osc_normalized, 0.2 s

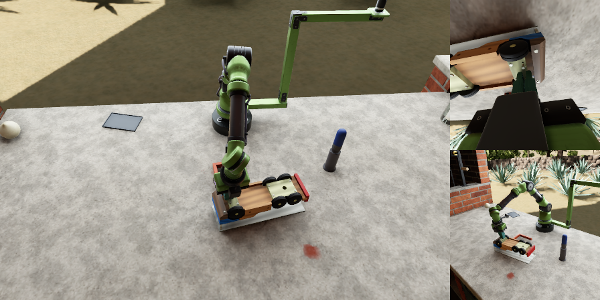R 455 -53 866, -23 -5 -97, 20 -98 0, 6. Camera 1060 -115 1685, -70 6 -71, 7 100 1

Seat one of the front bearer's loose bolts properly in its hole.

[-0.004, -0.008, 0.013, 0.000, 0.000, 0.000, 1.00]
